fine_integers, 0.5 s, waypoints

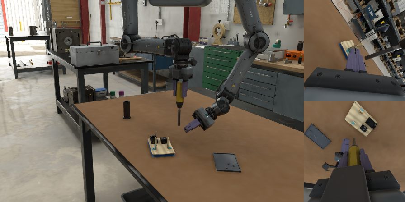R 236 81 257, -1 0 -100, -24 -97 1, 32. L 239 123 98, 76 -57 -31, -28 -72 64, 2. Base. Camera 1417 395 594, -89 -34 -29, -36 93 1
23579,8117,25669,31149,-3749,-138,3195,23933,12317,9786,20721,955,11523,158,0,0,0

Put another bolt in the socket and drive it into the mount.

23650,8087,25779,31152,-3799,-142,0,22803,9408,7507,20996,-6218,15125,0,-7,5,-1
